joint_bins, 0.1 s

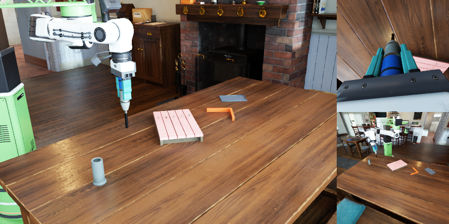R joints 105 104 -96 73 -75 88 119, 560 -516 275, -1 0 -100, -46 89 0, 35. Torso joints 375. Base. Camera 640 -1607 625, 6 93 -36, 100 -8 -3

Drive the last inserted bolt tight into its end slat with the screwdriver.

124 129 129 136 128 127 127 0 128 128 128 128
